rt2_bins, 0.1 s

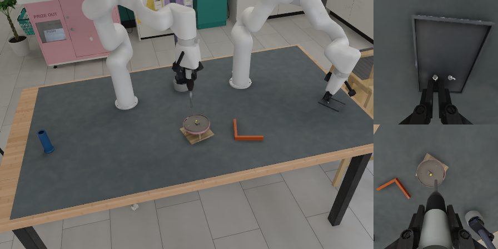R 384 -29 325, 1 0 -100, -68 -73 -1, 34. L 349 708 33, -16 -11 -98, 58 -82 0, 8. Camera 1552 -257 1082, -74 13 -66, 22 97 -6

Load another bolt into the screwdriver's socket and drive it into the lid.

0 128 128 128 128 128 128 255 129 128 127 128 128 128 229
